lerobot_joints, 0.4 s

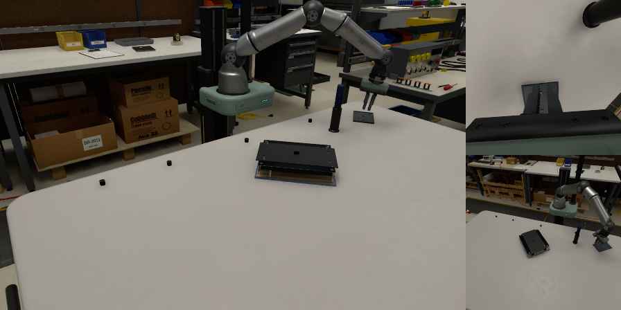R joints -39 55 8 70 -7 63 -79, 490 433 85, -9 -8 -99, -80 -59 12, 12. Torso joints 497. Base. Camera 1297 -916 576, -72 52 -46, 59 81 1
{"j1.pos": -39.5, "j2.pos": 54.6, "j3.pos": 7.8, "j4.pos": 69.6, "j5.pos": -6.6, "j6.pos": 62.8, "j7.pos": -79.1, "grip.pos": 11, "t1.pos": 496.8, "forward.pos": 0.0, "left.pos": 0.0, "turn_left.pos": 0.0}

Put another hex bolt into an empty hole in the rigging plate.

{"j1.pos": -42.8, "j2.pos": 58.2, "j3.pos": 10.9, "j4.pos": 66.6, "j5.pos": -11.1, "j6.pos": 63.0, "j7.pos": -88.4, "grip.pos": 11, "t1.pos": 496.8, "forward.pos": 0.0, "left.pos": 0.0, "turn_left.pos": 0.0}
